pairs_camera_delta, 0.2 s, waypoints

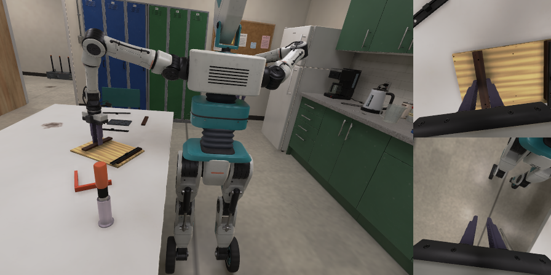R 222 -237 1425, -10 91 40, -95 3 -32, 27. L -593 24 1160, -11 91 40, 92 24 -30, 26. Base. Camera 578, 11 -91 -40

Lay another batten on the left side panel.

R: position x=+0 y=+0 z=+0 | L: position x=+1 y=+4 z=+4 rotation rx=-0.3 ry=-0.1 rz=+0.2 grip=-10 | base forward=+0 left=+0 turn_left=+0.0
